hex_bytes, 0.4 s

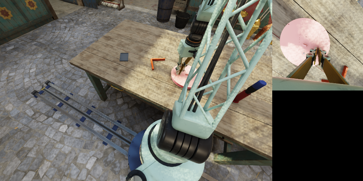R 332 603 582, 0 100 -1, -100 0 -6, 6. Base. Camera 664, 0 83 56, 100 0 0

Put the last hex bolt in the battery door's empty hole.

80F7E77747F9870856FFF800800800
